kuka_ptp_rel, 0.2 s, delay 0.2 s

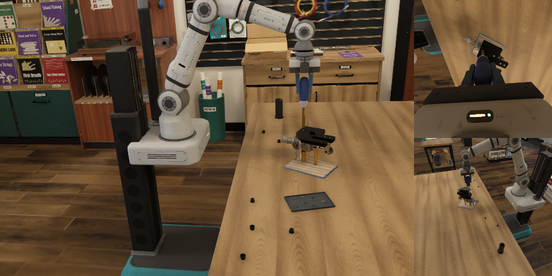R joints 6 21 90 0 70 85, 593 -53 309, 0 0 -100, 100 -1 0, 34. Torso joints 455. Base. Camera 529 -1617 758, -19 91 -38, 98 18 -7

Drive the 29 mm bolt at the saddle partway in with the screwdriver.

PTP_REL {A1 -0.38, A2 1.31, A3 -1.80, A4 0.00, A5 0.48, A6 0.38}
GRIP(0.4)
